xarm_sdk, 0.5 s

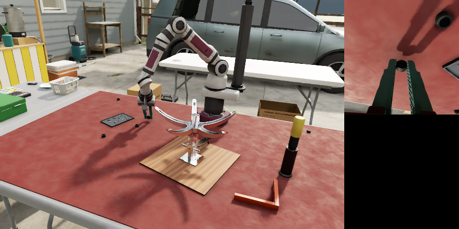R 161 -306 29, -41 -12 -91, 29 -96 0, 18. Camera 1217 218 557, -86 -32 -40, -36 93 3
arm.set_servo_cartesian([161.2, -305.9, 28.7, -179.7, 25.1, 16.7])
arm.set_gripper_position(189)

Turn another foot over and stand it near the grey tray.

arm.set_servo_cartesian([161.1, -305.4, 21.4, -179.7, 25.1, 16.7])
arm.set_gripper_position(126)
